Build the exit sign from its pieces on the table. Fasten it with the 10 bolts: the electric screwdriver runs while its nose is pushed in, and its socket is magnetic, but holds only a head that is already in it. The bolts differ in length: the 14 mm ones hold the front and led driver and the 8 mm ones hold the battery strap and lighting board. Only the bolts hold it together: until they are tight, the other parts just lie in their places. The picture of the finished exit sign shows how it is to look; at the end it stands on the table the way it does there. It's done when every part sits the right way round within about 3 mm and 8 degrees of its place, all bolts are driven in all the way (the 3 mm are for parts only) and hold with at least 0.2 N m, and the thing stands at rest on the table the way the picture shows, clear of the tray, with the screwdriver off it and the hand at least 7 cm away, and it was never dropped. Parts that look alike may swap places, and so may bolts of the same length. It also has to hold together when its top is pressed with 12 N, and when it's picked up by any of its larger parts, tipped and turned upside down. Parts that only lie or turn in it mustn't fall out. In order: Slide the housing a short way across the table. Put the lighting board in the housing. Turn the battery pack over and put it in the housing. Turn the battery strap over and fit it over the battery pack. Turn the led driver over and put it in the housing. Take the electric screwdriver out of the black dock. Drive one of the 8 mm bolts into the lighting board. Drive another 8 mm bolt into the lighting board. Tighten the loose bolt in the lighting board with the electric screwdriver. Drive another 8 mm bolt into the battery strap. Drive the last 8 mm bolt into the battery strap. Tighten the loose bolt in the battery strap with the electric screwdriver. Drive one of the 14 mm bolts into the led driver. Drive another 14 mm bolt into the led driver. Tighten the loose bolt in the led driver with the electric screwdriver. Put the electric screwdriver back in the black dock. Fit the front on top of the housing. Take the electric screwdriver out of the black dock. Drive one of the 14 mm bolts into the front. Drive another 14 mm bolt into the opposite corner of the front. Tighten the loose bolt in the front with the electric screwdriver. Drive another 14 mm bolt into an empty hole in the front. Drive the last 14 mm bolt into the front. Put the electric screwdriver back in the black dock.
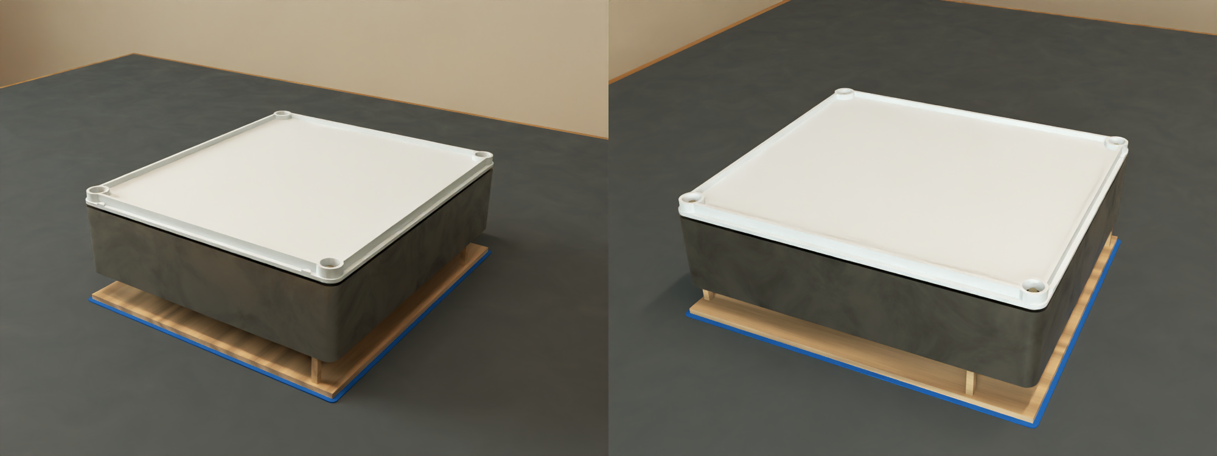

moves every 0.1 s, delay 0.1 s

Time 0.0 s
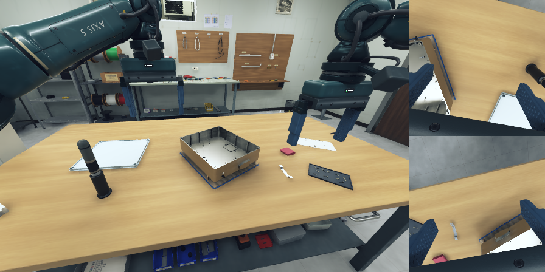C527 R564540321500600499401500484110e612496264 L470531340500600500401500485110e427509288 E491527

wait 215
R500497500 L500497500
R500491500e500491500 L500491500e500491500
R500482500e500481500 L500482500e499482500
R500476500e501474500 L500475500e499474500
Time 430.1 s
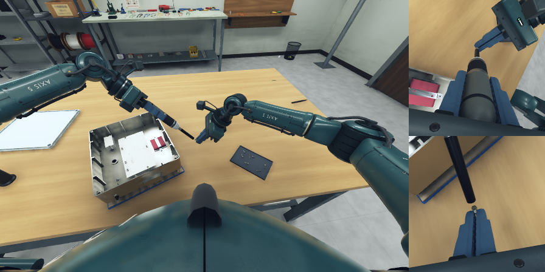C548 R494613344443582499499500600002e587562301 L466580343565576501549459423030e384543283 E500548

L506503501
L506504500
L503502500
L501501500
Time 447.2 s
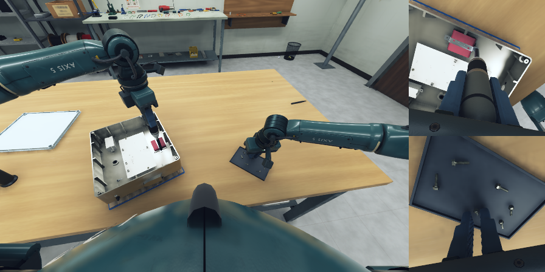C548 R551628336498598520401500490011e613551287 L457581337502600501564499423030e394532294 E500548

R500501503
hold
hold
R500501500500500500489
hold
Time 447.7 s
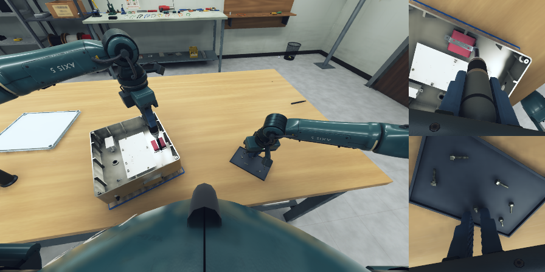C548 R551628337498598520401500489011e612551287 L457581337502600501564499423030e394532294 E500548

hold
hold
hold
hold
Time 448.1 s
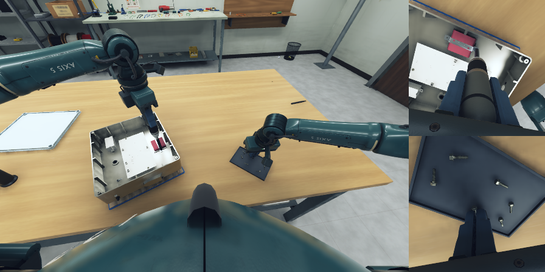C548 R551628337498598520401500489002e612551287 L457581337502600501564499423030e394532294 E500548

hold
hold
hold
hold
hold
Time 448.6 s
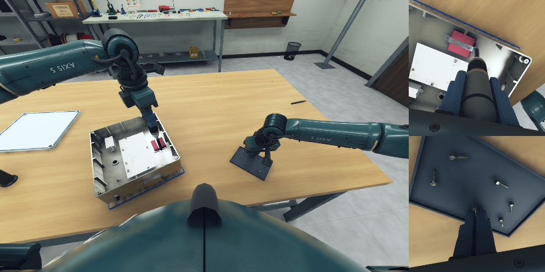C548 R551628337498598520401500489002e613551287 L457581337502600501564499423030e394532294 E500548

hold
hold
hold
hold
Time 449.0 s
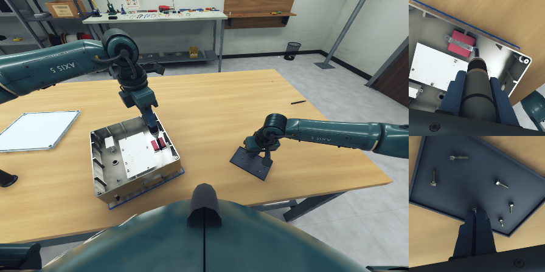C548 R551628337498598520401500489002e613551287 L457581337502600501564499423030e394532294 E500548

hold
hold
hold
L500499500
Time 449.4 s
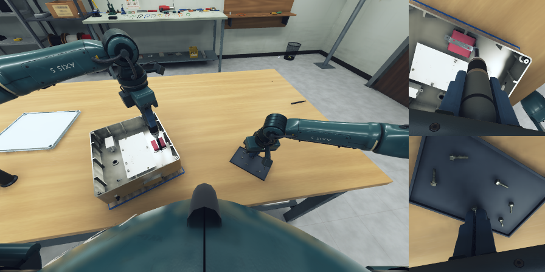C548 R551628337498598520401500489002e613551287 L457581337502600501564499423030e394532294 E500548

L500498500
L499497501
L499497502
L499499502
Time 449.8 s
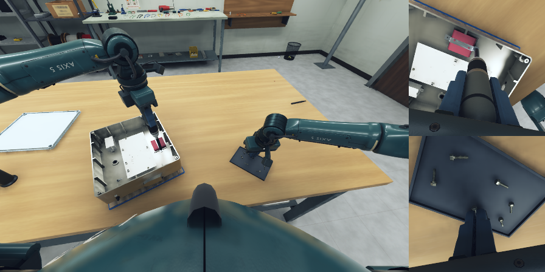C548 R551628337498598520401500489002e613551287 L456580337502600500564499423030e394532293 E500548

L500502501
hold
L500501500
hold
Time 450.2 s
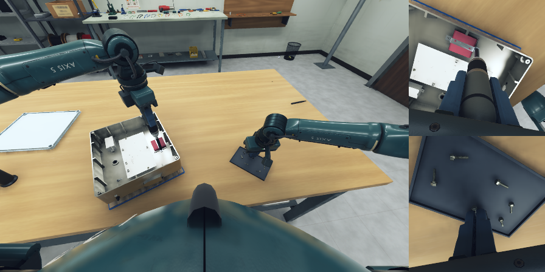C548 R551628337498598520401500489002e613551287 L456581337502600501564499423030e394532294 E500548

hold
hold
hold
hold
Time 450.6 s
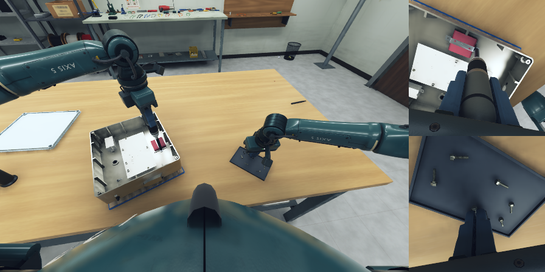C548 R551628337498598520401500489002e613551287 L456581337502600500564499423030e394532294 E500548

hold
hold
hold
L500499499
L500500499
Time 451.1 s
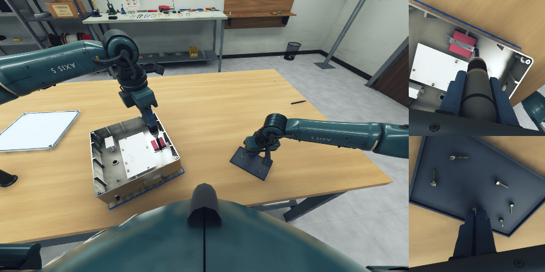C548 R551628337498598520401500489002e613551287 L456581337502600500564499423030e394532293 E500548

hold
L500501500
L500501500
L500501500
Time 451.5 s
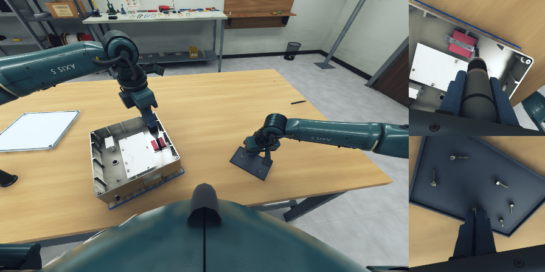C548 R551628337498598520401500489002e613551287 L456581337502600501564499423030e394532293 E500548

L500501500
hold
hold
hold
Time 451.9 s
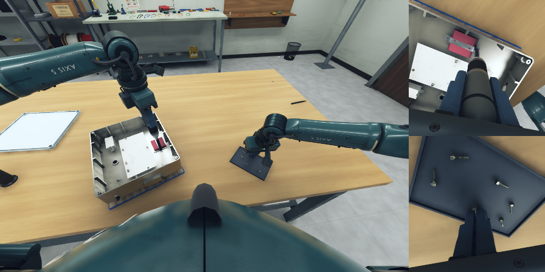C548 R551628337498598520401500489002e613551287 L456582337502600501564499423030e394532293 E500548

hold
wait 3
L500500500
L500499500
L500498500
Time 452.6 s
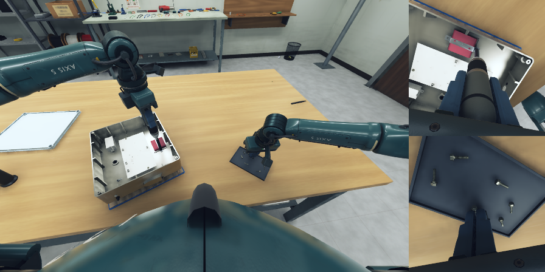C548 R551628337498598520401500489002e612551287 L456582337502600501564499423030e394532293 E500548

L501498499
hold
L500500500
L499502501
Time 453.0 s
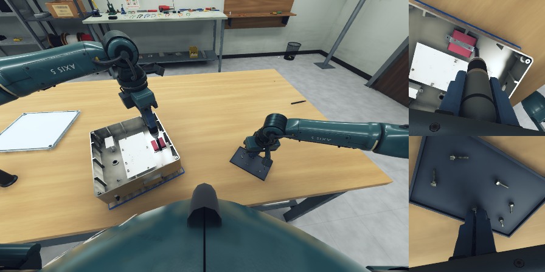C548 R551628337498598520401500489002e613551287 L456581337502600501564499423030e394532293 E500548

hold
hold
hold
L500501500500500501500
hold
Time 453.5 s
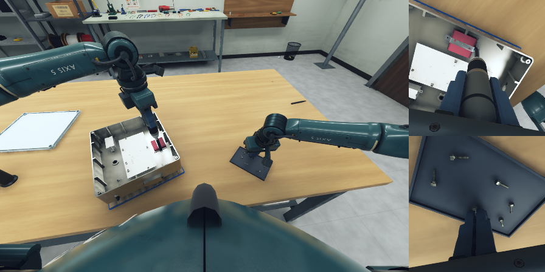C548 R551628337498598520401500489002e612551287 L456582337502600500564499423030e394532293 E500548

hold
hold
hold
hold
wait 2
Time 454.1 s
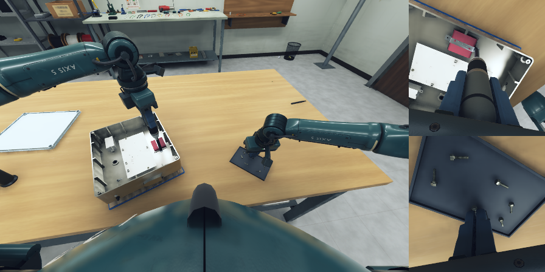C548 R551628337498598520401500489002e612551287 L456582337502600501564499423030e394532293 E500548

hold
hold
hold
hold
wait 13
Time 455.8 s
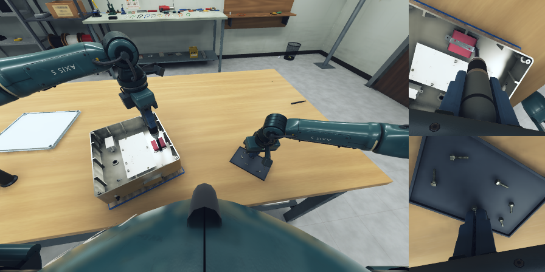C548 R551628337498598520401500489002e612551287 L456582337502600501564499423030e394532293 E500548

hold
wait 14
L500503500
L500504500
L500505500
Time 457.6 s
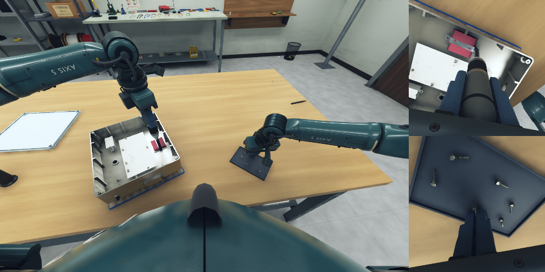C548 R551628337498598520401500489002e612551287 L456582337502600501564499423030e394532293 E500548

L500505500
hold
hold
hold
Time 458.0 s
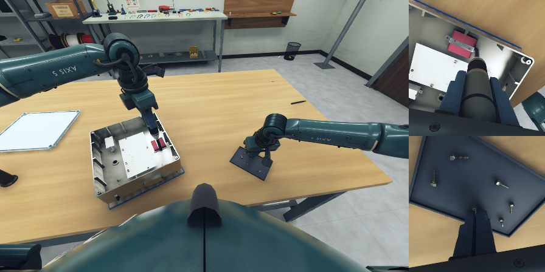C548 R551628337498598520401500489002e612551287 L456582337502600501564499423030e394533294 E500548

hold
hold
hold
hold
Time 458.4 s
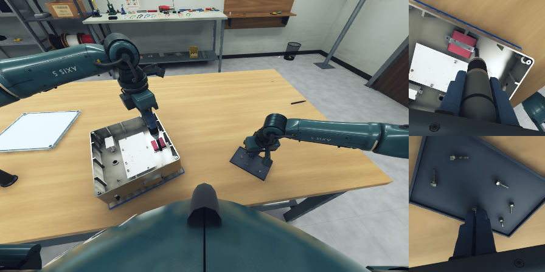C548 R551628337498598520401500489002e612551287 L456582337502600501564499423030e394533294 E500548

hold
hold
hold
hold
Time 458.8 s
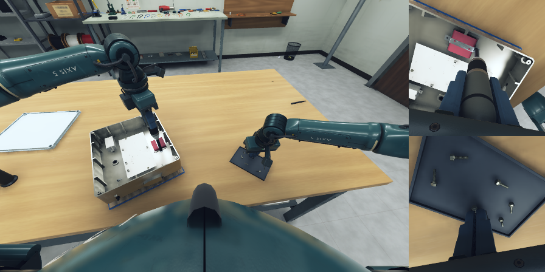C548 R551628337498598520401500489002e612551287 L456583337502600501564499423030e394533294 E500548

hold
L500500501
L500498501
hold
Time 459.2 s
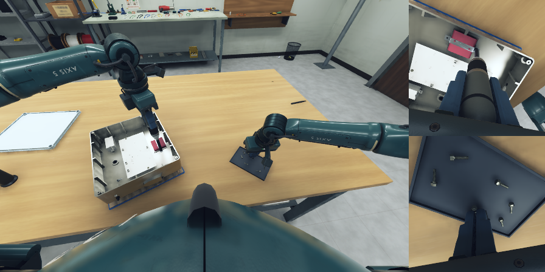C548 R551628337498598520401500489002e612551287 L456582337502600501564499423030e394533294 E500548

hold
hold
hold
hold
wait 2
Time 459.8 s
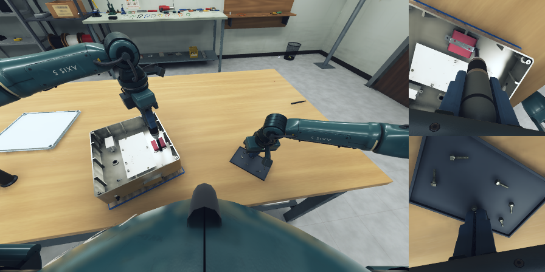C548 R551628337498598520401500489002e613551287 L456582337502600500564499423030e394532294 E500548

hold
hold
hold
hold
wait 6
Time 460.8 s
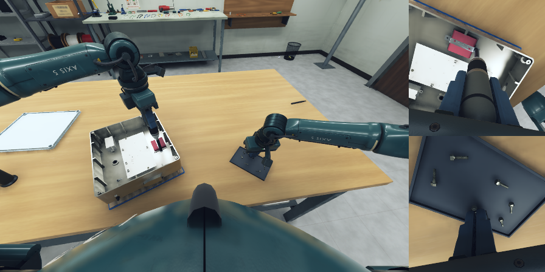C548 R551628337498598520401500489002e613551287 L456582337502600500564499423030e394532294 E500548

R500500500 L500499500
R499497500500501500500 L500498500
R495494501500504501500 L500495500
R487491502499509504500 L500489499
R479489502497515507500 L500482499
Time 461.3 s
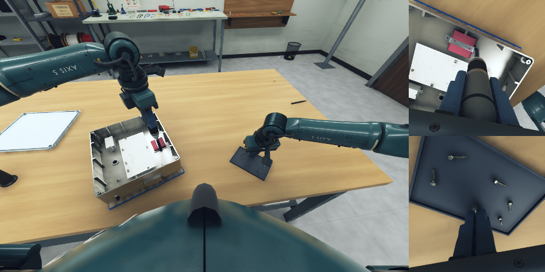C548 R550627337498598520400500492002e612551287 L456582337501600500564499423030e394532293 E500548

R470488502495524510500 L501476499
R461488503493531512500 L501470500500500499500
R454489506490538514500 L501464502500500496500
R449490508488542516500 L502463505500500492500e498487495
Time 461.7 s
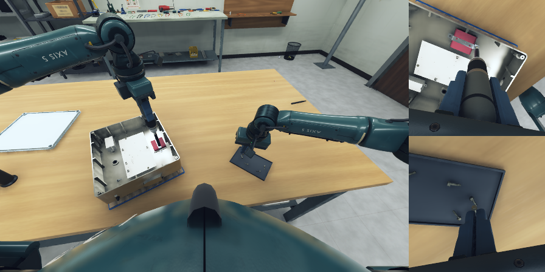C548 R538622338491598515404487524002e607552292 L457572337502600500564499423030e395529294 E500548

R445491508486544516500e468510519 L503471507500500486500
R445491507485544514500 L504483508500500482500
R446489507484543513500 L504498510501500476500
R450492505484540512500 L504514509501500473500
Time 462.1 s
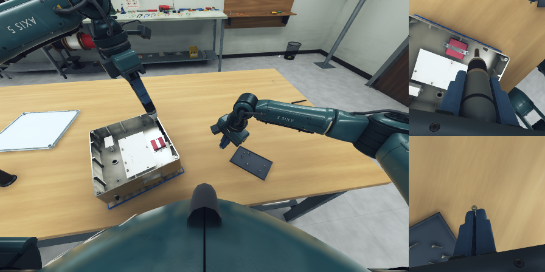C548 R516617342476597506441481578002e593556300 L458560339520598500563487423030e392525291 E500548

R459492505485534510500 L505525507500499474500
R468494504488527507500 L507532505500500477500
R478496503492518505500 L510533503500500482500
R486497502495511503500 L510529502500500487500
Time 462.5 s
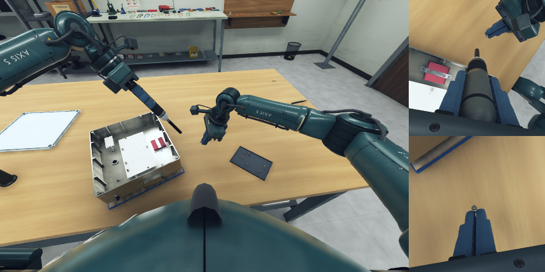C548 R499614344464593500488496599002e582560304 L460569343554584501554466423030e385537284 E500548

R494498501497506502500 L510522501500500492500
L508514501500500496500
L507508500
L504505500
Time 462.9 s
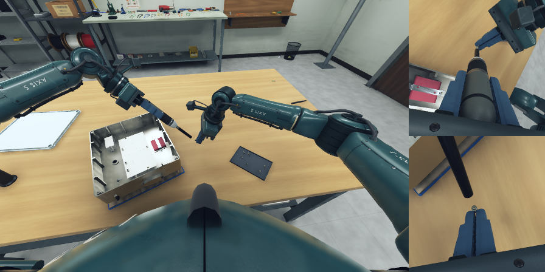C548 R495613344461592499500501600002e579560304 L464579343565576501549459423030e384544283 E500548

L502502500
hold
L500499500500500499500
hold
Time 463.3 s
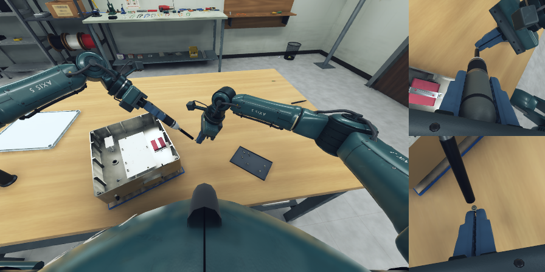C548 R495613344461592499499500600002e579560304 L465581343565576501549459423030e385545283 E500548

hold
hold
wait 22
L503501499
L507504499
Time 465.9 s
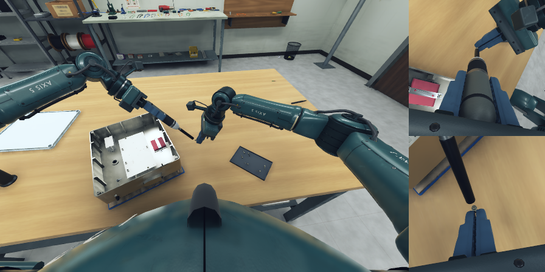C548 R495613344461592499499500600002e579560304 L465581343565576501549459423030e384545283 E500548

L508505500
L505504500
L502502500
L500501500
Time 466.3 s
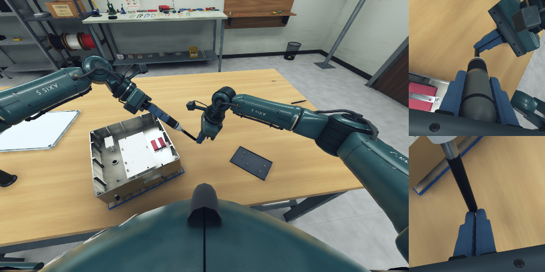C548 R495613344461592499499500600002e579560304 L468583343565576501549459423030e385546284 E500548

R500499500 L499501501
L498502501
L498501500
hold
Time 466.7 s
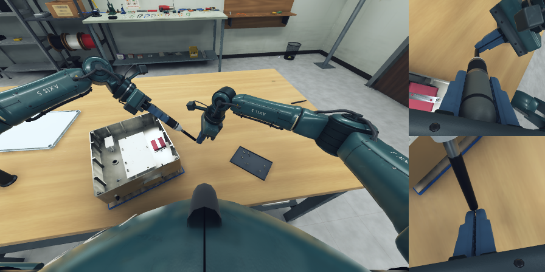C548 R495614344462592499499500600002e579560304 L467583344566575501549458423030e385546284 E500548

hold
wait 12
L501499499501501501500
L502499499508509501500
L502499499517519500500
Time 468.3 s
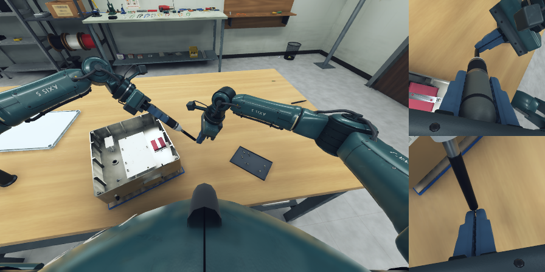C548 R495613344461592499499500600002e579560304 L467583344565576501548460422030e385546284 E500548

L501500500521525500500
L500500501522527500500
L500499501521526500500
L500499501521526500500
